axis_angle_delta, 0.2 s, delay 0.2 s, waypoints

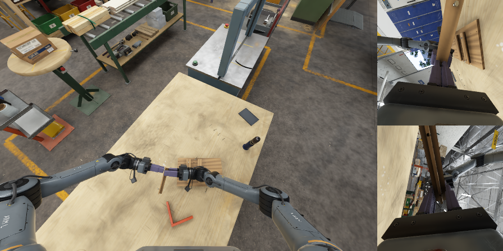R 298 128 163, 5 99 16, -48 -12 87, 28. L 309 154 174, -18 -96 -22, 47 11 -87, 6. Base. Head 0 64. Camera 222 0 931, 44 0 -90, 0 -100 0

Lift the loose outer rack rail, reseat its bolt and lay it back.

right position: 0.0 -0.1 0.0; rotation: -0.73 0.45 -0.51 0.2; gripper: 0.0
left position: 0.0 0.3 -0.1; rotation: -0.01 -0.72 -0.69 0.6; gripper: 0.0
base: 0.0 0.0 0.0
head: 0.1 0.0
